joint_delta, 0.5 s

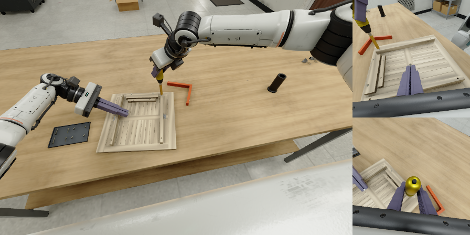R joints 93 27 -100 86 -108 51 -142, 638 -47 164, 51 29 -81, 50 -86 0, 32. L joints 58 21 -50 34 -74 91 -104, 546 119 49, -21 -79 -57, -97 26 0, 2. Torso joints 344. Base. Head -12 55. Camera 141 -15 542, 56 -12 -82, -21 -98 0

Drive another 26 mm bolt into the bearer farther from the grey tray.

R494502497500494494502468 L507463493409494499441498
